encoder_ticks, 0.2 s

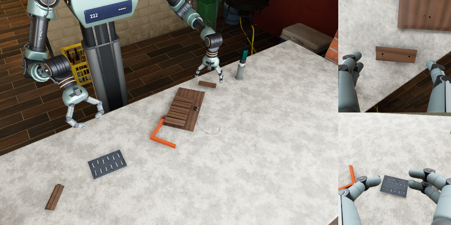R joints 3 27 124 27 -77 96, 550 -284 264, 69 13 -71, 18 -98 0, 47, tips 0 -33 130, 12 32 131, -12 32 131. L joints -12 45 102 43 -86 50, 366 438 63, 1 0 -100, -75 -66 -1, 126, tips 0 72 145, 12 -71 147, -12 -71 147. Torso joints 780. Base. Camera 1256 -387 964, -60 38 -70, 53 85 0
2076,2353,3454,2359,1169,3136,47,0,-33,130,12,32,131,-12,32,131,1906,2556,3209,2539,1072,2618,126,0,72,145,12,-71,147,-12,-71,147,780,0,0,2048

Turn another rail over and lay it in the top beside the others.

2077,2353,3454,2359,1168,3136,47,0,-33,130,12,32,130,-12,32,130,1908,2545,3199,2530,1076,2604,126,0,72,145,12,-71,147,-12,-71,147,780,0,0,2048
